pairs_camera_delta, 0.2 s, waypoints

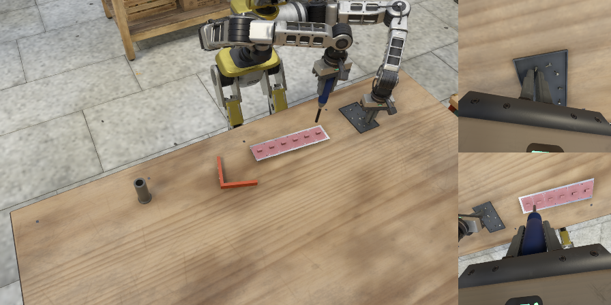R 324 -212 1226, -1 60 80, -94 28 -21, 32. L 565 -135 1470, -1 60 80, -100 3 -3, 6. Base. Camera 1876, 0 -60 -80

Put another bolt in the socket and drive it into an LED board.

R: position x=+0 y=-1 z=-1 grip=-32 | L: position x=+0 y=+4 z=+5 rotation rx=-0.1 ry=-0.2 rz=-0.3 grip=+2
